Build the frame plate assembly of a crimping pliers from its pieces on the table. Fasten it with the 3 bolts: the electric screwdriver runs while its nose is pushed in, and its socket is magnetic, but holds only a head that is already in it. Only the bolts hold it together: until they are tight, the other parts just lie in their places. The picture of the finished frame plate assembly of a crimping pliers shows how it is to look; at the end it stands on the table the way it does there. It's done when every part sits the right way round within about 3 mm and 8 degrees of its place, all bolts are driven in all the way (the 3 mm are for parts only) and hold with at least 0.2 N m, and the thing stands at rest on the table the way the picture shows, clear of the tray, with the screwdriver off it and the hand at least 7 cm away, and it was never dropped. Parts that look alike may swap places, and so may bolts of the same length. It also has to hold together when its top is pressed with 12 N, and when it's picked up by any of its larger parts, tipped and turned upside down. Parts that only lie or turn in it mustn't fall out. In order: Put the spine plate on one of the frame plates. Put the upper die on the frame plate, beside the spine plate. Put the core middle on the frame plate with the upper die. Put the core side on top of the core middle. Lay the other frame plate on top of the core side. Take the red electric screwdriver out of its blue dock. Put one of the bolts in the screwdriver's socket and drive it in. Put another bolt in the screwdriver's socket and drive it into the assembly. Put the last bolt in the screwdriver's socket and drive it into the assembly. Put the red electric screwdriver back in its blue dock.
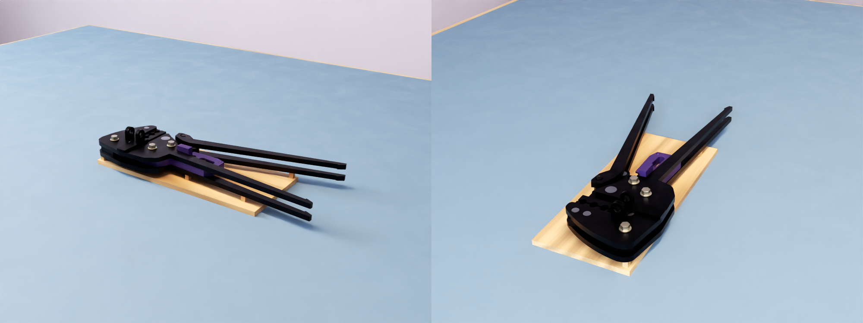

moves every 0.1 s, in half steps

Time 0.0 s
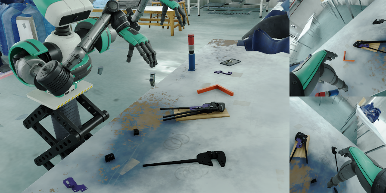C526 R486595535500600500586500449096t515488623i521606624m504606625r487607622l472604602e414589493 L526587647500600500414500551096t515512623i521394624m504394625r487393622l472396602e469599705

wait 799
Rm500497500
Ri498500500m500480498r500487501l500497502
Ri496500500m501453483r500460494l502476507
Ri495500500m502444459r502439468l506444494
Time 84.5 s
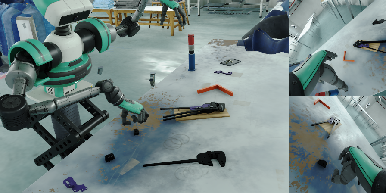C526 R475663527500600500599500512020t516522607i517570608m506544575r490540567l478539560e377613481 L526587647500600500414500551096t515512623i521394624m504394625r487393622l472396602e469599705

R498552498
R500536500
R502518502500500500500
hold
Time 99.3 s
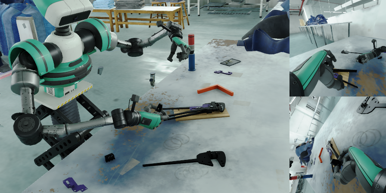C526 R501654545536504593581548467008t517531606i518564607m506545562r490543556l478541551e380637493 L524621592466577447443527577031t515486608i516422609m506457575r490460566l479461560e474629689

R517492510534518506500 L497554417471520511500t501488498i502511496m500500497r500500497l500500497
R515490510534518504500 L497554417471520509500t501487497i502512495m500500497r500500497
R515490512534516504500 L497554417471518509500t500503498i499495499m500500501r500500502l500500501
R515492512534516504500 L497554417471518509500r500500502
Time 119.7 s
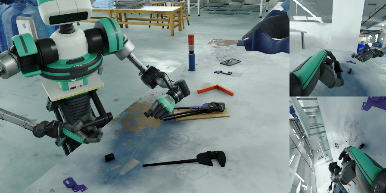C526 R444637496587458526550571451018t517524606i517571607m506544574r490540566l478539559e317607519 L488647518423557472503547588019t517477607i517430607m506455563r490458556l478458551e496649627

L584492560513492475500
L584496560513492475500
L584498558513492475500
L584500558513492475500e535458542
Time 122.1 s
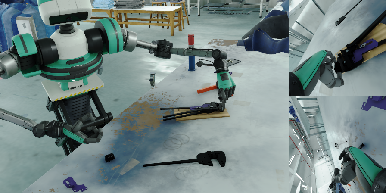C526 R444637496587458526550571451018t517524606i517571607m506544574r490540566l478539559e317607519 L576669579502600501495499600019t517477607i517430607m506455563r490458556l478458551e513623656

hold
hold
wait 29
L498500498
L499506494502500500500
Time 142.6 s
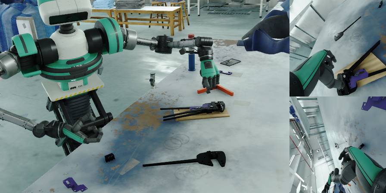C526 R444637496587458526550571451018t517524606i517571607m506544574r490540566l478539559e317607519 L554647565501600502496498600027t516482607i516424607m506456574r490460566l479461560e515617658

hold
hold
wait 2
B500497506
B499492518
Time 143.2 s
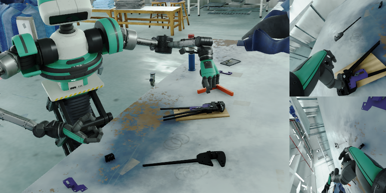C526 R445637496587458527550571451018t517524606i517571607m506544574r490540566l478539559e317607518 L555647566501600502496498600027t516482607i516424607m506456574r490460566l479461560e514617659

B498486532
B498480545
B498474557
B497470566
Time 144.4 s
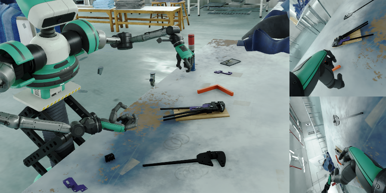C526 R473637518563458565567571481018t517524606i517571607m506544574r490540566l478539559e351607477 L537647631500600502449498586027t516482607i516424607m506456574r490460566l479461560e457617694

hold
hold
hold
hold
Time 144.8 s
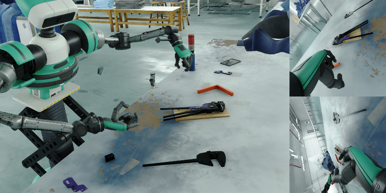C526 R475637519562458566568571482018t517524606i517571607m506544574r490540566l478539559e352607476 L536647634500600502448498585027t516482607i516424607m506456574r490460566l479461560e455617695

hold
hold
hold
hold
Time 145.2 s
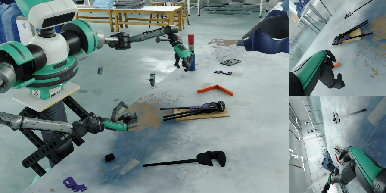C526 R474637519563458566568571482018t517524606i517571607m506544574r490540566l478539559e352607476 L536647633500600502448498585027t516482607i516424607m506456574r490460566l479461560e455617695

hold
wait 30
R498498500502500500500
R489488493508506497500
R480474486519512494500
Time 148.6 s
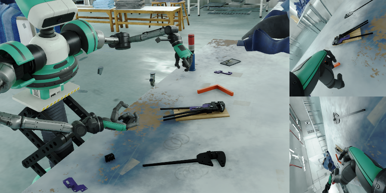C526 R474636518563456563568571482018t517524606i517571607m506544574r490540566l478539559e351607476 L536647633500600502448498585027t516482607i516424607m506456574r490460566l479461560e455617695

R465458474533518492500
R456446465544524489500
R451444450550530488500
R453448436552534486500t500497500i500503500
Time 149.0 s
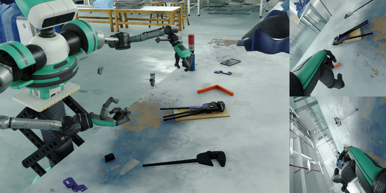C526 R465625509568436536570571491018t516524606i517571607m506544574r490540566l478539559e339608478 L536647633500600502448498585027t516482607i516424607m506456574r490460566l479461560e455617695

R458458427552536484500t499493501i499506501
R463468421552536484500
R463480417552538484500t500496500
R459490415552540484500t500499500i500501500
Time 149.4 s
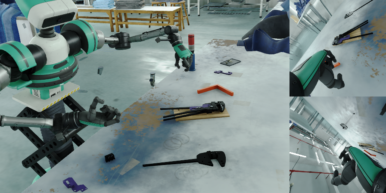C526 R457618491564424491576565498028t516517607i516576608m506544574r490540566l478539559e332607479 L536647633500600502448498585027t516482607i516424607m506456574r490460566l479461560e455617695

R455502414552540486500
R451510416552540486500
R448522424552540486500
R447532434554542488500
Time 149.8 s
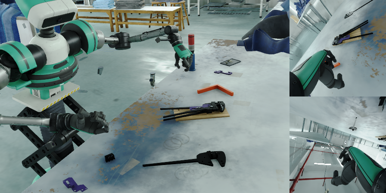C526 R446620471548430446581558498028t516517607i516576608m506544574r490540566l478539559e329606480 L536647633500600502448498585027t516482607i516424607m506456574r490460566l479461560e455617695

R448540442553542490500e504496498
R450548448553540492500
R452552458553540494500
R453558470555540494500
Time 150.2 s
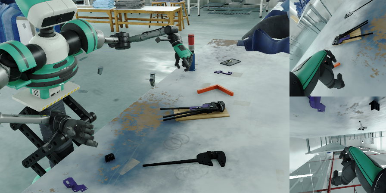C526 R434631459524456413583555495028t516517607i516576608m506544574r490540566l478539559e330605480 L536647633500600502448498585027t516482607i516424607m506456574r490460566l479461560e455617695

R458558483555540496500
R462560494555538498500
R467558504557536498500
R472556513559534499500
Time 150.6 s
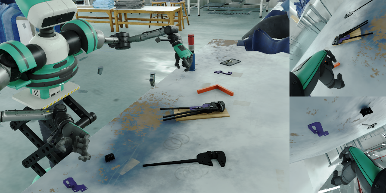C526 R424645456497494400583556494028t516517607i516576608m506544574r490540566l478539559e332607479 L536647633500600502448498585027t516482607i516424607m506456574r490460566l479461560e455617695

R479554524560532501500
R484552530560530503500
R492542537560528503500
R499532542562526503500
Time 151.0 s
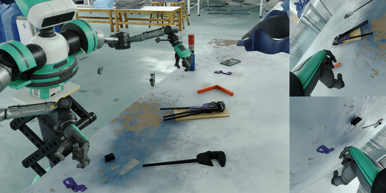C526 R420658463476536410581558501028t516517607i516576608m506544574r490540566l478539559e336608478 L536647633500600502448498585027t516482607i516424607m506456574r490460566l479461560e455617695

R506522549564524503500e523494493
R512516554564520503500
R518504554564518501500
R524492553566516502500
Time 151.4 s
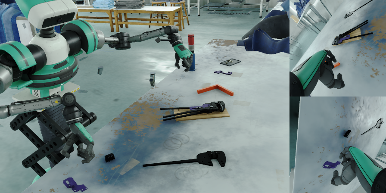C526 R422662475462570440581557516028t516517607i516576608m506544574r490540566l478539559e341607477 L536647633500600502448498585027t516482607i516424607m506456574r490460566l479461560e455617695

R531482548566512500500
R537474545567510498500
R542464535567508496500
R550456524567506494500
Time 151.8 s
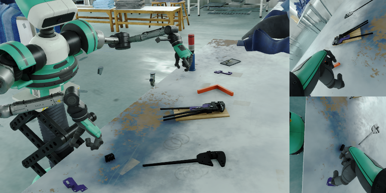C526 R429658486460590482583544534028t516517607i516576608m506544574r490540566l478539559e346608477 L536647633500600502448498585027t516482607i516424607m506456574r490460566l479461560e455617695

R557446509565504491500
R565442495565500491500
R573442482566498489500
R573456474562498487500
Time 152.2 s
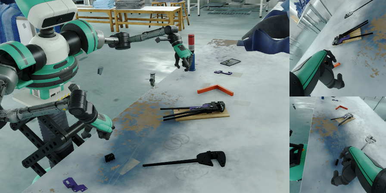C526 R443646488465590527585518549028t516517607i516576608m506544574r490540566l478539559e360612478 L536647633500600502448498585027t516482607i516424607m506456574r490460566l479461560e455617695

R555508476548500489500
R532566486529500493500
R511596493512500497500e522530515
R500596496
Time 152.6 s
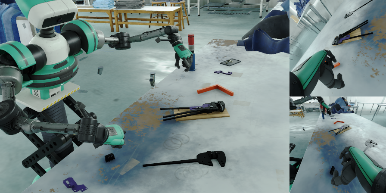C526 R451655485470582549585500552028t516517607i516576608m506544574r490540566l478539559e371618482 L536647633500600502448498585027t516482607i516424607m506456574r490460566l479461560e455617695

R498586500
R500576502
R502558500500500500500
R500542498
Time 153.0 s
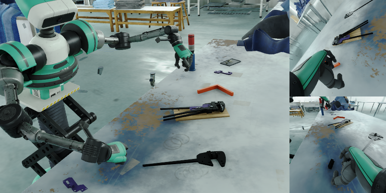C526 R451671485470582549585500552028t516517607i516576608m506544574r490540566l478539559e374623485 L536647633500600502448498585027t516482607i516424607m506456574r490460566l479461560e455617695

R500522500
hold
R500500500
hold
hold
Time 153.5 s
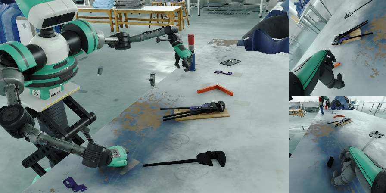C526 R452674485470582549585500552028t516517607i516576608m506544574r490540566l478539559e375624485 L536647633500600502448498585027t516482607i516424607m506456574r490460566l479461560e455617695

hold
hold
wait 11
R495500509
R492500521
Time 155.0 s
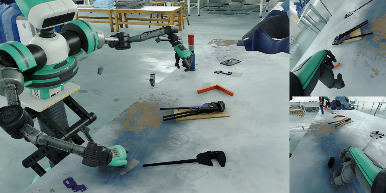C526 R451674487470582549585500552028t516517607i516576608m506544574r490540566l478539559e374624485 L536647633500600502448498585027t516482607i516424607m506456574r490460566l479461560e455617695

R491502527
R491506527
R492508521
R492508513
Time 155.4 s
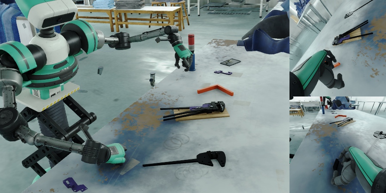C526 R449675492470582549585500552028t516517607i516576608m506544574r490540566l478539559e369626485 L536647633500600502448498585027t516482607i516424607m506456574r490460566l479461560e455617695

R493506509
R493506507
R495504506
hold
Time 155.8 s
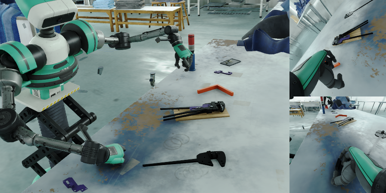C526 R448676493470582549585500552028t516517607i516576608m506544574r490540566l478539559e367626484 L536647633500600502448498585027t516482607i516424607m506456574r490460566l479461560e455617695

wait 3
Rt501504500i501497500
Rt500503499i500497499r500500499
Rt501506499i501494498m500500498r500500497l501500498
Rt501508498i501492497m500500497
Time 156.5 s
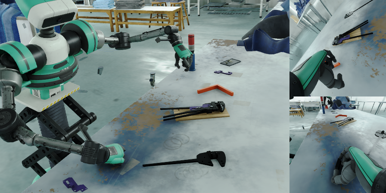C526 R448676493470582549585500552021t516522606i517572607m506544573r490541564l479539558e367626484 L536647633500600502448498585027t516482607i516424607m506456574r490460566l479461560e455617695

Rt501506499i501494499m500500497r500500497l501501497
Rt501507498i501494498m500500497r500500497
Rm500500497r500500497l500500498
Rt500508498i501492498m500500497r500500497l500500498
Rt500509498m500500497r500500497l500500498
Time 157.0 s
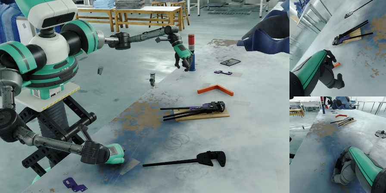C526 R448676493470582549585500552018t517524606i517570607m506544569r490540561l479540555e367626484 L536647633500600502448498585027t516482607i516424607m506456574r490460566l479461560e455617695

Ri501491498m500500497l500501498
Rm500500497r500501497l500501498
Rm500500497l500501498
hold
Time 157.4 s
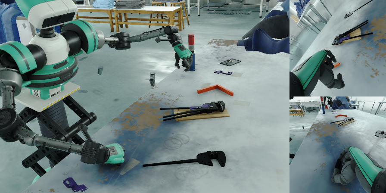C526 R448676493470582549585500552018t517524606i517570607m506544564r490541557l479541552e367626484 L536647633500600502448498585027t516482607i516424607m506456574r490460566l479461560e455617695

Rm500501498r499501499l500501499
Rl500501499
Rr500501499
Rr500501499
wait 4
R498498502
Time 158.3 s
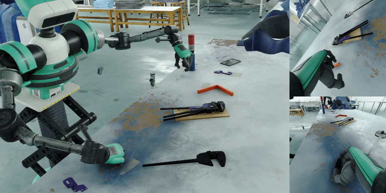C526 R448676493470582549585500552018t517524606i517570607m506545563r490543556l478542551e367626484 L536647633500600502448498585027t516482607i516424607m506456574r490460566l479461560e455617695

R498488502498502500500
R500474500494504499500i502491496e483484488
R500472500484508498500
R500480502472512495500
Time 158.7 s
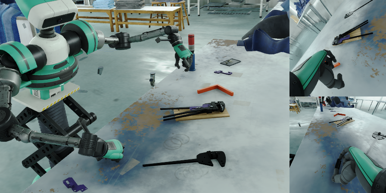C526 R448672493473586543588504548018t517524607i517570607m506545563r490543556l478542551e363624482 L536647633500600502448498585027t516482607i516424607m506456574r490460566l479461560e455617695

R500490502466514494500
R498494502466516494500
R498496502466518496500
R498496502466516496500
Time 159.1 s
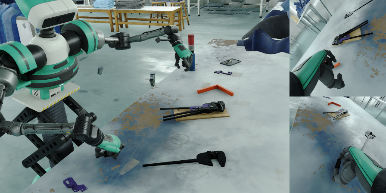C526 R448672492480595523593511535018t517524607i518570607m506545563r490543556l478542551e354620480 L536647633500600502448498585027t516482607i516424607m506456574r490460566l479461560e455617695

R500498502466516494500
R500498502466516494500
R500498502466516494500
R498500504466516496500
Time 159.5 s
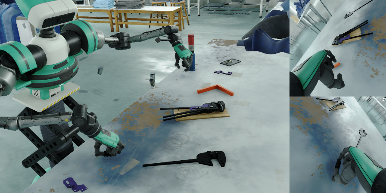C526 R448672492485599501597515521018t517524607i518570607m506545563r490543556l478542551e349616479 L536647633500600502448498585027t516482607i516424607m506456574r490460566l479461560e455617695

R498500504466516496500
R500500502466516496500
R500500502466516496500
R500500502464516496500
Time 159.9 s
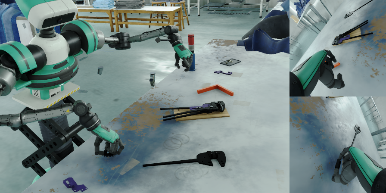C526 R448672491486597478599515505018t517524607i518570607m506545563r490543556l478542551e349616479 L536647633500600502448498585027t516482607i516424607m506456574r490460566l479461560e455617695

R500500502464516494500
R500500502466516494500
R500500502466516496500
R500502502464516496500
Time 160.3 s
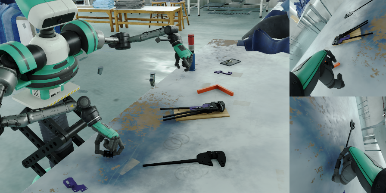C526 R448672491486589456599510490018t517524607i518570607m506545563r490543556l478542551e352620480 L536647633500600502448498585027t516482607i516424607m506456574r490460566l479461560e455617695

R502504502464516496500
R502508500466516496500e535520512
R502508500470514497500
R500508502474512497500t501509497
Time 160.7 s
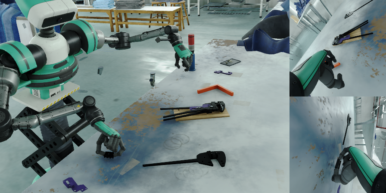C526 R449673490483577439597503477018t517524607i518570607m506545563r490543556l478542551e359624482 L536647633500600502448498585027t516482607i516424607m506456574r490460566l479461560e455617695

R498516502482508498500
R500516500
R500516500
R500512500
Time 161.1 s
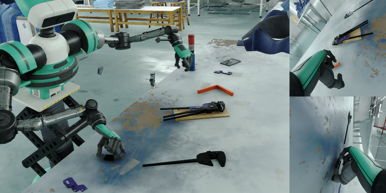C526 R448676490482574435597501474018t517524606i518570607m506545563r490543556l478542551e361627484 L536647633500600502448498585027t516482607i516424607m506456574r490460566l479461560e455617695

R500508500
hold
Ri501491497
hold
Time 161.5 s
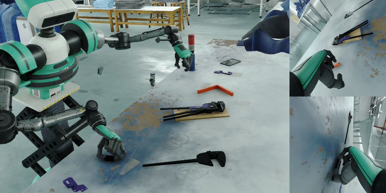C526 R449677490482574435597501475018t517524606i517570607m506545563r490543556l478542551e361627484 L536647633500600502448498585027t516482607i516424607m506456574r490460566l479461560e455617695

hold
hold
R498502500
R498504500
hold
